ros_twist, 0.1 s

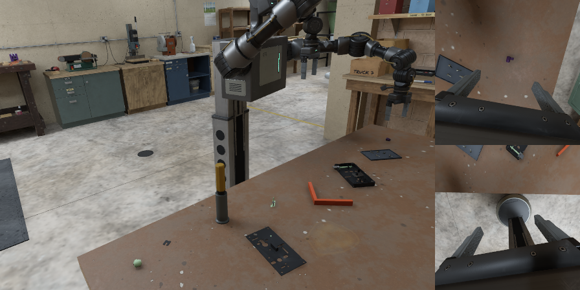R 316 27 382, 0 0 -100, 0 -100 0, 110. L 651 368 141, 0 0 -100, 48 88 0, 110. Base. Camera 839 -1295 624, -59 71 -39, 78 62 -5

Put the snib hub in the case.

right_twist: {linear: {x: 0.000, y: 0.000, z: 0.000}, angular: {x: 0.00, y: 0.00, z: 0.00}}
right_gripper: {position: 0.110}
left_twist: {linear: {x: 0.000, y: 0.001, z: -0.052}, angular: {x: 0.00, y: 0.00, z: 0.00}}
left_gripper: {position: 0.110}
cmd_vel: {linear: {x: 0.000, y: 0.000}, angular: {z: 0.00}}
